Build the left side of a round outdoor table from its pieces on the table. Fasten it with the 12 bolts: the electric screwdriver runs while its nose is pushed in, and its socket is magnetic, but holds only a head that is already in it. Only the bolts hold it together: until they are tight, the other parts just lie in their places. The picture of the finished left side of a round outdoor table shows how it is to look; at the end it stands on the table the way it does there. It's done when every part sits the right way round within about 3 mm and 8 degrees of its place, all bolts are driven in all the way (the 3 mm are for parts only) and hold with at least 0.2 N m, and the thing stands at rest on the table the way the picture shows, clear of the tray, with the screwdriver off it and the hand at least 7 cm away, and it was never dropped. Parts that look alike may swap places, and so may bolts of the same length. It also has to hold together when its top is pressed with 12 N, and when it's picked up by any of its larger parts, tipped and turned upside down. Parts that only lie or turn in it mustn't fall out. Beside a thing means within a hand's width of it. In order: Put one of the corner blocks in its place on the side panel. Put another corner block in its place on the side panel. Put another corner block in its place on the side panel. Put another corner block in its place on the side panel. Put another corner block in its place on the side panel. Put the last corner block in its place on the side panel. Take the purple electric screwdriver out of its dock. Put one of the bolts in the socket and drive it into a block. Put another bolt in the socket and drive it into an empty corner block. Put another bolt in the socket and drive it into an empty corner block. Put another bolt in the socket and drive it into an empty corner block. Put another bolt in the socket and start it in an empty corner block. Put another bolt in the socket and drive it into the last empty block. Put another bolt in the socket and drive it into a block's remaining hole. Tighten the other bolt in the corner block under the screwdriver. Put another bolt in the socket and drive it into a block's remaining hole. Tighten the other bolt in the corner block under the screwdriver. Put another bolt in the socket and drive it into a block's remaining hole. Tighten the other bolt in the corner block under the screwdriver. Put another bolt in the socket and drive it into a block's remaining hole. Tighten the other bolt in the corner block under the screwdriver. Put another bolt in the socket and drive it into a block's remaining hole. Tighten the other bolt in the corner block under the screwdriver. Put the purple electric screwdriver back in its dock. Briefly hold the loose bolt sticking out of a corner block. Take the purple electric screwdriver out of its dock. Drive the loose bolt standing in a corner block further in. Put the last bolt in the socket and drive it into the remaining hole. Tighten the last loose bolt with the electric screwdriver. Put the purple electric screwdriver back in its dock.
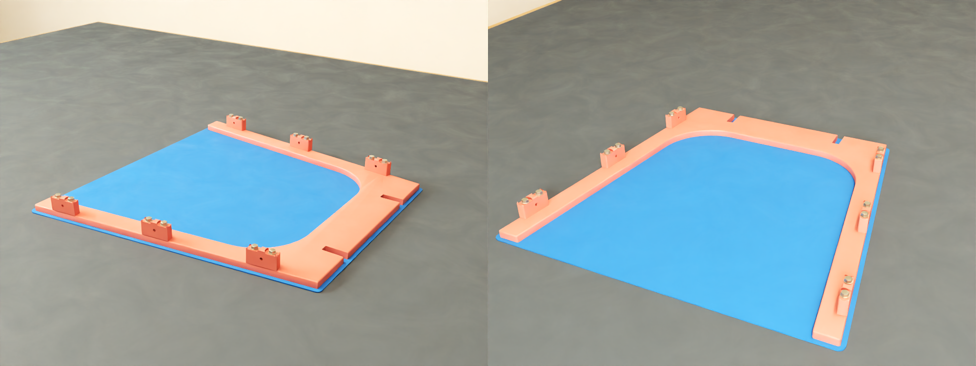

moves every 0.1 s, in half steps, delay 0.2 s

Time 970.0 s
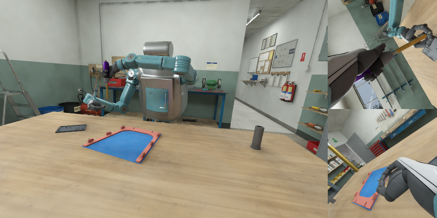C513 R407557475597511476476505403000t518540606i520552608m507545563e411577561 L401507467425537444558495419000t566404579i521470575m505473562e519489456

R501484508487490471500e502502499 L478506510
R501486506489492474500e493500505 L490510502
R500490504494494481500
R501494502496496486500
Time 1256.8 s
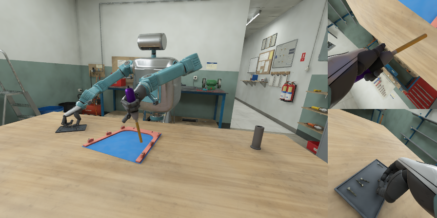C513 R363588461513596475414498449000t518537606i518557608m507543574e369535559 L476533373532524408593475526000t565404579i521470575m505473562e537486460

R500500500
hold
R500500500
hold
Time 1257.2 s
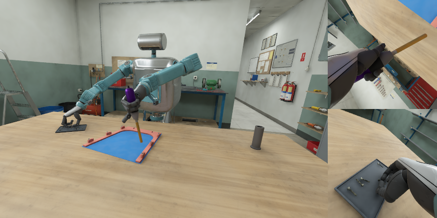C513 R363588461513596475414498449000t518537606i518557608m507543574e369535558 L476533373532524408593475526000t565404579i521470575m505473562e537486460

hold
Rt499499501
hold
Rt500504501i501495501
R500504500t500504500i501495500
Rt500504500i501495500
Rt500503500
Rt500500499i500498499
Rt500502498i500497498m500500498
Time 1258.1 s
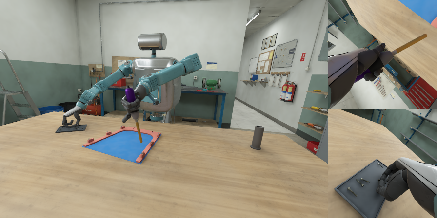C513 R363588461513596475414498449000t518540606i519553608m507543574e369535558 L476533373532524408593475526000t565404579i521470575m505473562e537486460

Rm500500497
Ri500496498m500500497
R499504503t500503499m500500497
Rm500500497
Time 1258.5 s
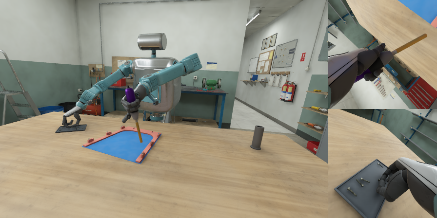C513 R363588460513596475414498449000t518540606i519553607m507543572e369535558 L476533373532524408593475526000t565404579i521470575m505473562e537486460

Rm500500497
Rt501504498i501496498m500500497
Rt501505498m500500497
Ri501495498m500500497
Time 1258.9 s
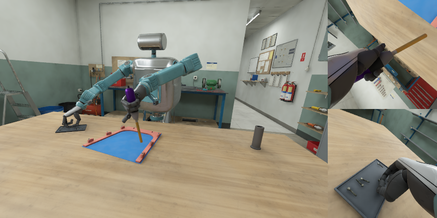C513 R362588461513596475414498449000t518540606i519552607m507543568e369535559 L476533373532524408593475526000t565404579i521470575m505473562e537486460

Rm500500497
Rm500501498e534544507
Rm500501498
R501504502
R500502500500500500500m500501499
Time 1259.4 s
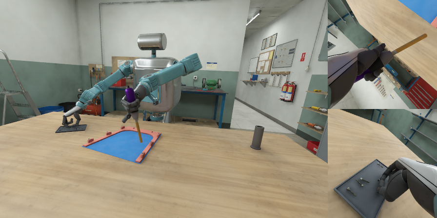C513 R363588461514596474414499449000t518540606i519552608m507544564e373540559 L476533373532524408593475526000t565404579i521470575m505473562e537486460

R500498500
R500494500
R500488500t500506497
R500484500
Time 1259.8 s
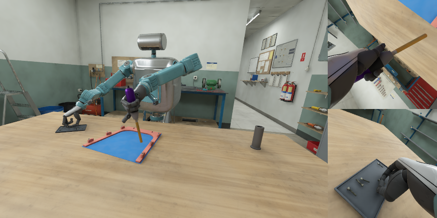C513 R363588461514596475414499449000t518540606i519552608m507545563e373540559 L476533373532524408593475526000t565404579i521470575m505473562e538486460

R500486500
R500490500i501495497
hold
hold
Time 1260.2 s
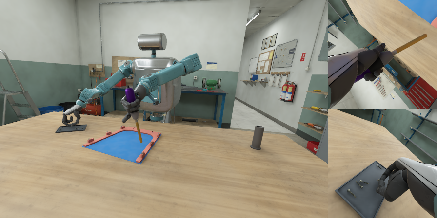C513 R363585461514596475414499449000t518540606i519552608m507545563e372540559 L476533373532524408593475526000t565404579i521470575m505473562e538486460

hold
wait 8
R500498500 L499496503
R500492500 L494486507501502502500
R501484502 L488474512503504501500
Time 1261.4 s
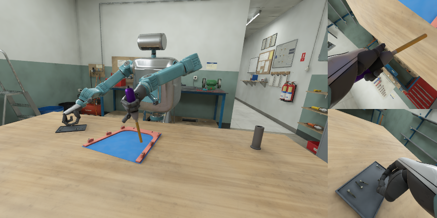C513 R363585461514596475414499449000t518540606i519552608m507545563e372539559 L476533373532524408593475526000t565404579i521470575m505473562e538486460

R503472503497498497500 L480458520503506501500
R508462503490498493500 L471446528503510501500
R514454502485496487500 L459440540503514503500
R521450502481496482500 L449444549504518505500
